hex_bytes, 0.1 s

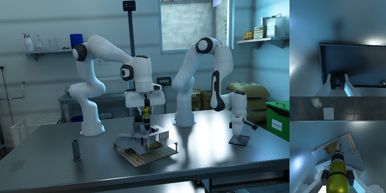R -11 297 1051, 2 100 -5, -100 1 -10, 35. L 567 555 1289, 0 100 0, -52 0 -85, 6. Camera 572, -1 20 98, 100 6 0

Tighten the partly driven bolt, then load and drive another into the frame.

800800800800800800B1B8007FF800800800800DC8
